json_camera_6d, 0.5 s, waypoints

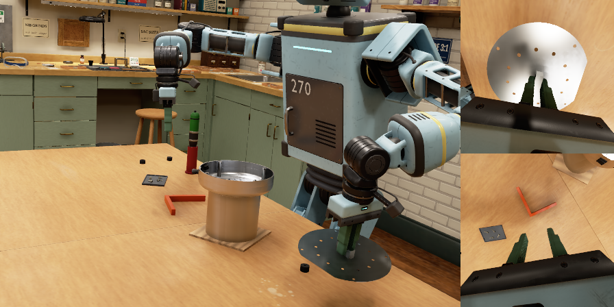R -189 -82 1640, 0 98 18, 9 18 -98, 40. L 245 198 1134, -11 92 39, -85 11 -51, 12. Base. Camera 572, 8 -97 -24
{"right": {"position": [-0.189, -0.082, 1.640], "rotation": [0.996, -0.013, 0.085, 0.086, 0.180, -0.980], "gripper": 0.040}, "left": {"position": [0.245, 0.198, 1.134], "rotation": [0.508, 0.387, -0.770, -0.854, 0.113, -0.507], "gripper": 0.012}, "base": [0.000, 0.000, 0.000]}

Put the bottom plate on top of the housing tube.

{"right": {"position": [-0.245, -0.087, 1.822], "rotation": [0.879, 0.062, -0.472, -0.476, 0.118, -0.871], "gripper": 0.040}, "left": {"position": [0.167, 0.089, 1.240], "rotation": [0.675, 0.376, -0.635, -0.735, 0.266, -0.624], "gripper": 0.000}, "base": [0.000, 0.000, 0.000]}
